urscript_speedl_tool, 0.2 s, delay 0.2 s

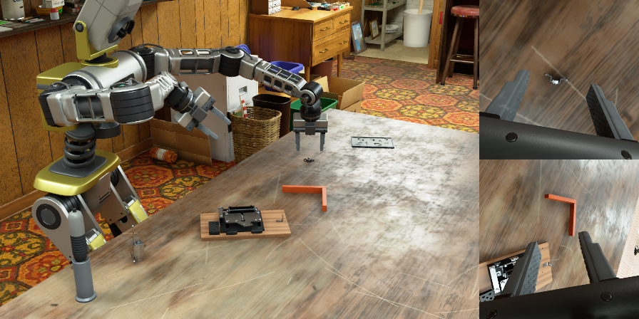R -67 611 1708, 68 68 27, 65 -73 18, 45. L 220 796 2025, 3 97 26, 99 0 -11, 67. Base. Camera 853, -1 38 92, 100 2 0

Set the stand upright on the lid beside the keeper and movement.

speedl(in_tool([0.000, 0.000, 0.000, 0.00, 0.00, 0.00]), a=5) # right
rq_move(152) # right
speedl(in_tool([-0.001, -0.005, 0.044, -0.02, 0.00, 0.08]), a=5) # left
rq_move(147) # left
set_base([0.000, 0.000, 0.00])
